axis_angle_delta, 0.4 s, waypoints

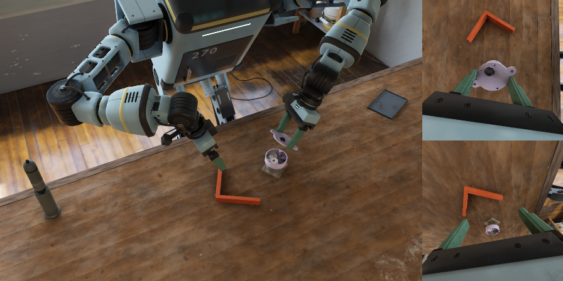R 461 -193 898, 0 40 -92, -100 1 0, 110. L 500 34 894, 2 -43 -90, -98 19 -11, 68. Base. Camera 1139 -537 1727, -62 31 -72, 44 90 1

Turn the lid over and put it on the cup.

right position: -0.9 -3.0 -0.5; rotation: -1.00 -0.01 0.03 16.8
left position: 0.1 0.8 -0.7; rotation: 0.94 0.11 0.33 17.5; gripper: 5.8
base: 0.0 0.0 0.0
